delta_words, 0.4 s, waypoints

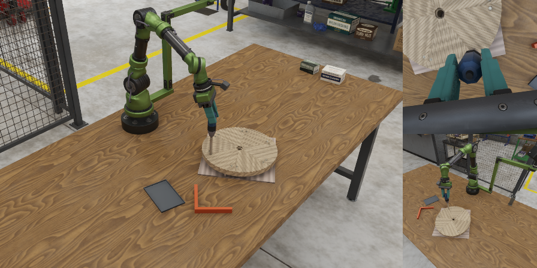R 59 859 1358, 30 95 -5, -22 1 -98, 31. Camera 1079, 1 57 82, 100 -2 0

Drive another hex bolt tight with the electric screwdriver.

R left 1 down 3 ccw 1 close 31
